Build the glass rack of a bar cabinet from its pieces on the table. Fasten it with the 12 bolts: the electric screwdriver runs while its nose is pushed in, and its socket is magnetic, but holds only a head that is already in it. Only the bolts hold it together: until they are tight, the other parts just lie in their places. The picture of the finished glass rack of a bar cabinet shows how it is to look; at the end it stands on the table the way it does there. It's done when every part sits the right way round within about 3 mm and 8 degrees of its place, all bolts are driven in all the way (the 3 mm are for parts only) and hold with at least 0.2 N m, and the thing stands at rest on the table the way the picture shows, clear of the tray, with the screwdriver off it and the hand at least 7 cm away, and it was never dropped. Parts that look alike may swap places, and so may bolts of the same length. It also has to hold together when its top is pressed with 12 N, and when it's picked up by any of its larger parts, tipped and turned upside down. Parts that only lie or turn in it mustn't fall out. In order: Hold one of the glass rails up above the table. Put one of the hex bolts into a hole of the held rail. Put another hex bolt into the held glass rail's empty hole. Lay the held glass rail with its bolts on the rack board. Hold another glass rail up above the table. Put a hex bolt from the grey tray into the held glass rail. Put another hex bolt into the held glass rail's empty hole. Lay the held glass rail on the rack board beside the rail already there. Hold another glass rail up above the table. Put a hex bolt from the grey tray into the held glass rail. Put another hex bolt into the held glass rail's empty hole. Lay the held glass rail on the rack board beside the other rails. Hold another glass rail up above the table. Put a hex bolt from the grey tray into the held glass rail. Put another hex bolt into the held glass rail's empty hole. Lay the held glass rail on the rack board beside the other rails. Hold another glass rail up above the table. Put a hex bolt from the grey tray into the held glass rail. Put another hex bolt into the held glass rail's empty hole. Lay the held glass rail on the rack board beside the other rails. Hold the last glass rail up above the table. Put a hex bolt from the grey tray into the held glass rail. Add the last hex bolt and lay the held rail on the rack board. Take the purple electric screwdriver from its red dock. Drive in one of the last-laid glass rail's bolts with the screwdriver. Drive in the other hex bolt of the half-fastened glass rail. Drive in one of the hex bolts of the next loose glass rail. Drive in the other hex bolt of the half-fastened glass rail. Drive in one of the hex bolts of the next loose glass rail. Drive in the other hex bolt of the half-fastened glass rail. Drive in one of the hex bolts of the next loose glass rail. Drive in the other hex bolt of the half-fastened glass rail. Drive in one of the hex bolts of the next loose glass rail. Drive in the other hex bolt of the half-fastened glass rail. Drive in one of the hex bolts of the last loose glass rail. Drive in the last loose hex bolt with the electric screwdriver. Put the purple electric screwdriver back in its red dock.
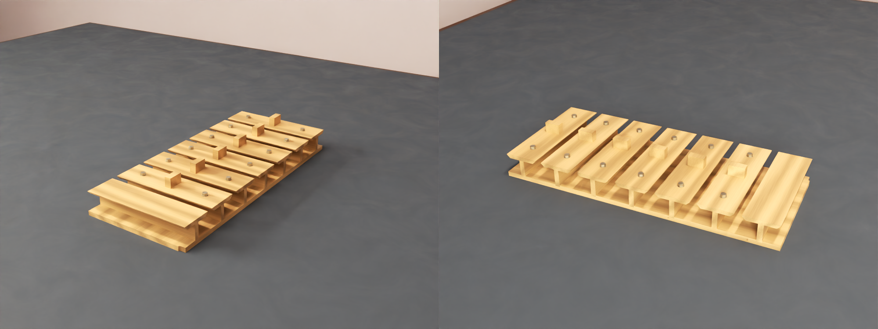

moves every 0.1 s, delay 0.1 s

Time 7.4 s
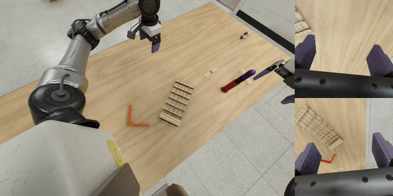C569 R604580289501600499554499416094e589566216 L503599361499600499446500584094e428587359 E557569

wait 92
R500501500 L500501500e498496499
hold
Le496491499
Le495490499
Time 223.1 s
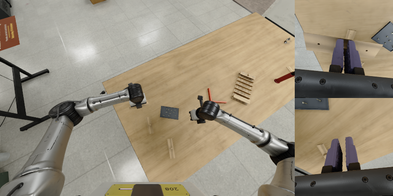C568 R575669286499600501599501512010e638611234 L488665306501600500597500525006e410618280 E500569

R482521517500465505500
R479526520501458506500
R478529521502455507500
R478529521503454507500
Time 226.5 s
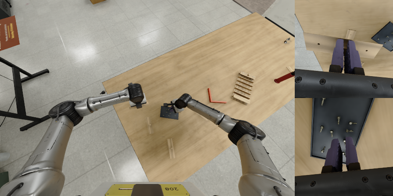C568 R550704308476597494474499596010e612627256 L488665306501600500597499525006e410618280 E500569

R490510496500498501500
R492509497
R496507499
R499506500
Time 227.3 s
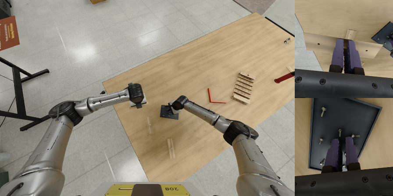C568 R547710307475597494472499596010e609629256 L488665306501600500597499525006e410618280 E500569

hold
hold
hold
hold
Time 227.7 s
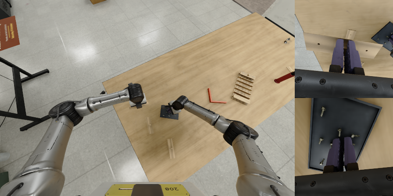C568 R547710307475597494472499596006e609629256 L488665306501600500597499525006e410618280 E500569

hold
R500499500
R500494500
R500492500
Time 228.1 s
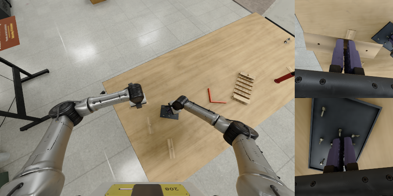C568 R547709306476597494472499596006e609629256 L488665306501600500597500525006e410618280 E500569

R500494500
hold
hold
hold
Re496509492
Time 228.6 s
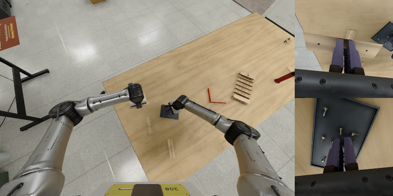C568 R547707306475597494472499596006e610628256 L488665306501600500597500525006e410618280 E500569

hold
hold
hold
hold
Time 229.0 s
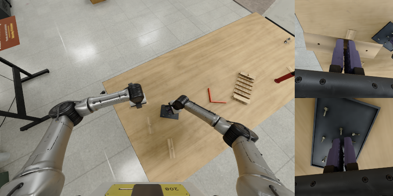C568 R547707306475597494472499596006e609631254 L488665306501600500597500525006e410618280 E500569

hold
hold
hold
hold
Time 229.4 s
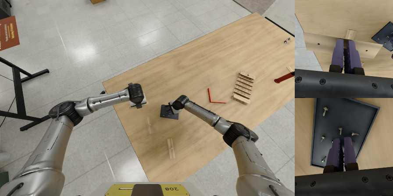C568 R547707306475597494472499596006e609631254 L488665306501600500597499525006e410618280 E500569

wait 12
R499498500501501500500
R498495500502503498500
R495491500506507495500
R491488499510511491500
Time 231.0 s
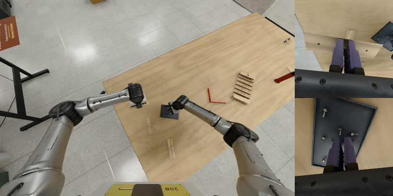C568 R546705307479598499477496597007e610631253 L488665306501600500597499525006e410618280 E500569

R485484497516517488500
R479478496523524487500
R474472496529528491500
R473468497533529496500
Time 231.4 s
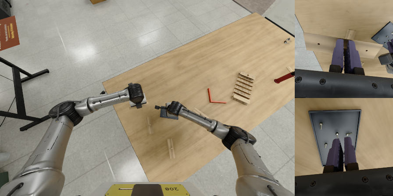C568 R538696305499595532505468595007e607636249 L488665306501600500597499525006e410618279 E500569

R472467497535528502500
R471467497536526510500
R469467496535522518500
R469467496533518525500
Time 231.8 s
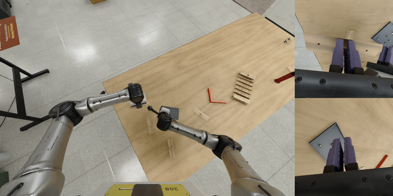C568 R526682304509568572543432559006e597646238 L488665306501600500597500525006e410618280 E500569

R469469496530512532500
R469471495528507536500e490512473
R471473494525502539500
R471474494522498541500
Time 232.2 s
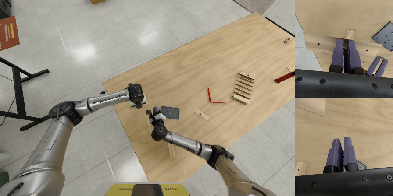C568 R514669302494534594581447525006e592652227 L488665306501600500597499525006e410618280 E500569

R474475495519494540500e497504484
R476477497516492537500
R478482502513492531500
R480487508509493523500
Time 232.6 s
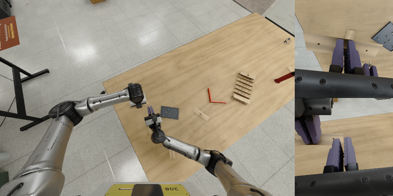C568 R504659301475502597596489525006e589654222 L488665306501600500597499525006e410618280 E500569

R484492514506495515500
R489496518503497507500e491500517
R493499516501499502500
R496500512
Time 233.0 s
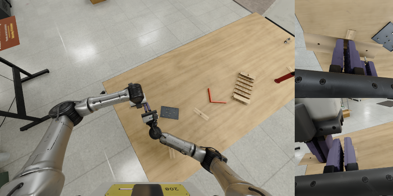C568 R498657307471493595596501530006e585654227 L488664306501600500597500525006e410618280 E500569

R498500507
hold
hold
hold
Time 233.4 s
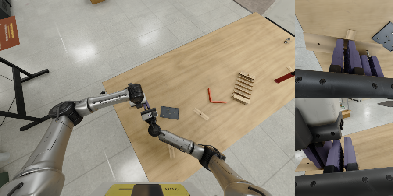C568 R498656309471493595596501529006e584654228 L488664306501600500597499525006e410618280 E500569

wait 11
R500501499500500501500
R501502499
R501502499501500501500
R501502499501500501500
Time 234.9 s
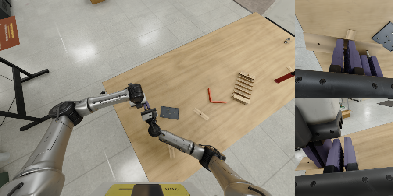C568 R498657309471492595596502529006e584654228 L488664306501600500597499525006e410618280 E500569

hold
hold
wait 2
Re494503489
hold
